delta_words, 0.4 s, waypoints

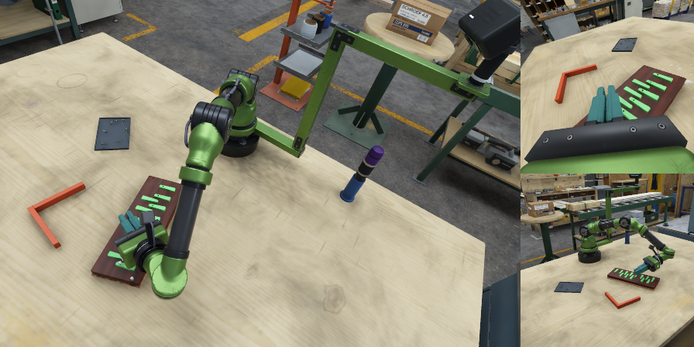R -200 627 361, -60 34 73, 77 1 63, 6. Camera 1460, 13 74 65, 98 -18 0

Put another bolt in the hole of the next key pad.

R right 12 up 3 near 44 tipaway 5 ccw 31 tipleft 6 close 6
